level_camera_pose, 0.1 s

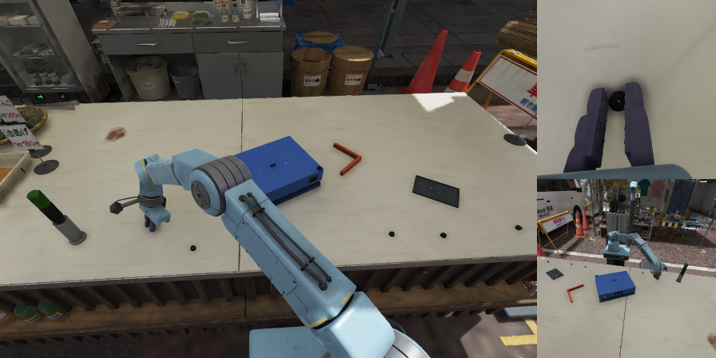R -377 682 462, -26 92 -29, -75 0 66, 16. Base. Camera 705, 0 72 70, 100 0 0
R406670365474592471425500566016 B500500500

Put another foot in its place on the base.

R406664365483597481425500566011
